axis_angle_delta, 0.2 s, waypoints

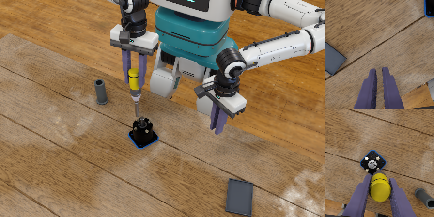R 482 17 252, 12 1 -99, 14 -99 0, 34. L 444 288 148, 1 -1 -100, -42 -91 1, 12. Base. Camera 1085 457 945, -58 -33 -74, -49 87 0

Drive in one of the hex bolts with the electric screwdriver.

right position: 0.0 0.2 -0.1; rotation: 0.51 -0.45 0.73 0.3; gripper: 2.4
left position: -0.1 0.3 0.0; rotation: 0.78 0.63 0.03 0.8
base: 0.0 0.0 0.0
